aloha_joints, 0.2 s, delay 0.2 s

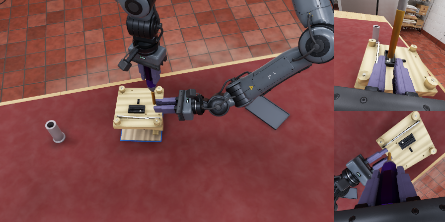R joints 95 -1 -112 100 -68 1 10, 367 56 332, 0 1 -100, 0 -100 -1, 29. L joints 34 45 -105 86 26 27 -136, 360 69 172, 33 -92 -20, -94 -34 0, 18. Torso joints 621. Base. Camera 874 406 1078, -47 -28 -84, -46 89 -4
[0.592, 0.789, -1.827, 1.501, 0.446, 0.475, -2.378, 0.19, 1.663, -0.019, -1.947, 1.746, -1.178, 0.026, 0.180, 0.31, 0.621, 0.000, 0.000, 0.000]

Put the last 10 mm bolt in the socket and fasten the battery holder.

[0.598, 0.822, -1.833, 1.526, 0.440, 0.477, -2.380, 0.19, 1.664, -0.012, -1.949, 1.748, -1.177, 0.025, 0.175, 0.20, 0.621, 0.000, 0.000, 0.000]
